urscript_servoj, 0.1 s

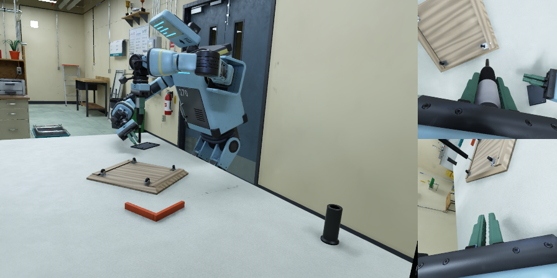R joints 72 29 -79 91 -67 40 -24, 426 43 69, -13 88 -46, 74 -22 -63, 7. L joints 122 47 -97 108 97 -88 60, 475 224 249, -1 0 -100, 0 -100 0, 31. Torso joints 447. Base. Camera 966 1506 419, -55 -81 -20, -83 55 6
servoj([1.2482, 0.5129, -1.3806, 1.5853, -1.1776, 0.7022, -0.4267]) # right
rq_move(238) # right
servoj([2.1289, 0.8178, -1.6974, 1.8767, 1.6875, -1.5367, 1.0457]) # left
rq_move(183) # left
set_torso([0.447])
set_base([0.000, 0.000, 0.0000])

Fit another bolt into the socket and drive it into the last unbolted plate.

servoj([1.4138, 0.5596, -1.5793, 1.6815, -1.2751, 0.6307, 0.0457]) # right
rq_move(235) # right
servoj([2.1151, 0.8966, -1.7002, 1.8406, 1.6702, -1.5449, 0.9336]) # left
rq_move(254) # left
set_torso([0.449])
